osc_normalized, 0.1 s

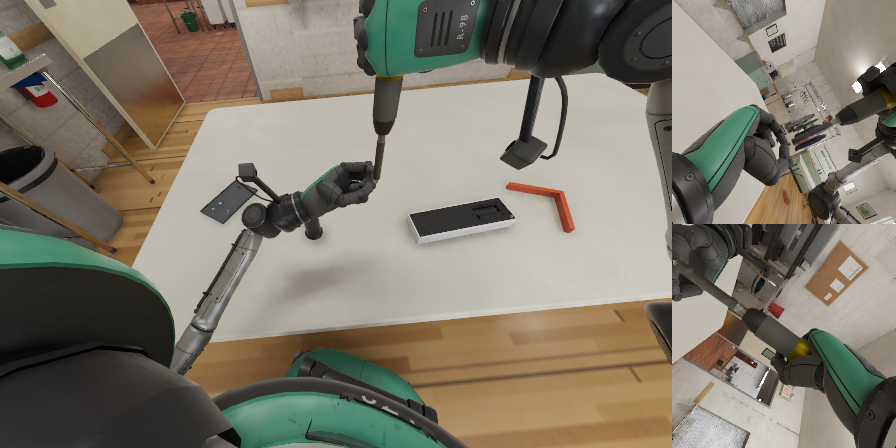R 462 102 416, 83 55 -10, -56 83 -8, 0, tips 36 65 102, 20 35 71, 5 34 70, -9 31 66, -22 30 63. L 409 63 236, -9 -96 27, -100 9 -1, 0, tips 18 -38 106, 20 -51 108, 6 -44 70, -10 -41 62, -22 -39 56. Base. Head 20 46. Camera 141 27 498, 53 24 -81, 34 -94 -5

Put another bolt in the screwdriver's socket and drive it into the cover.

[-0.003, -0.001, -0.006, 0.000, 0.000, 0.000, 1.00, 0.000, 0.000, 0.000, 0.000, 0.000, 0.000, 0.000, 0.000, 0.000, 0.000, 0.000, 0.000, 0.000, 0.000, 0.000, 0.000, 0.000, 0.000, 0.000, 0.000, 0.000, 1.00, 0.000, 0.000, 0.000, 0.000, 0.000, 0.000, 0.000, 0.000, 0.000, 0.000, 0.000, 0.000, 0.000, 0.000, 0.000, 0.000, 0.000, 0.000, 0.000, 0.000]
